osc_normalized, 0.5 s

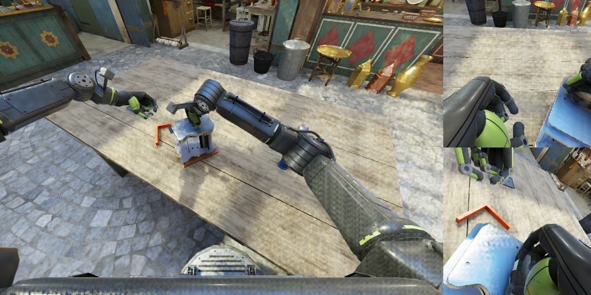R 569 116 159, 2 10 -99, 87 48 7, 6, tips 17 32 107, 18 60 109, 6 45 63, -10 43 56, -22 42 51. L 590 261 194, -17 -58 -79, -98 21 5, 4, tips 17 -33 107, 18 -61 108, 7 -43 74, -10 -40 66, -21 -39 60. Base. Head 0 50. Camera 101 3 581, 64 0 -77, 0 -100 0

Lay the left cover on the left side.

[0.000, 0.000, -0.010, 0.000, 0.000, 0.000, 1.00, 0.000, 0.000, 0.000, 0.000, 0.000, 0.000, 0.000, 0.000, 0.000, 0.000, 0.000, 0.000, 0.000, 0.000, 0.000, 0.000, 0.000, 0.000, 0.000, 0.000, 0.000, 0.91, 0.000, 0.000, 0.000, 0.000, 0.000, 0.000, 0.000, 0.000, 0.000, 0.000, 0.000, 0.000, 0.000, 0.000, 0.000, 0.000, 0.000, 0.000, 0.000, 0.000]
